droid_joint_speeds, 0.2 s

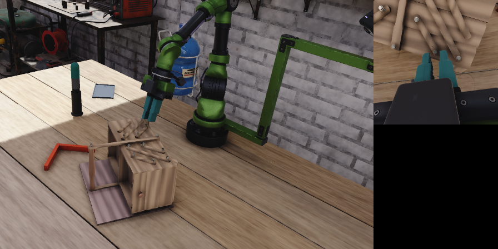R joints -29 -15 -32 132 -19 47 -11, 319 -23 191, 35 4 -93, 1 -100 -4, 14. Camera 1016 626 708, -71 -51 -49, -63 77 12

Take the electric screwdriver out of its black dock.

[0.31, -0.18, 0.05, -0.13, -0.28, 0.25, 0.25, 0.43]
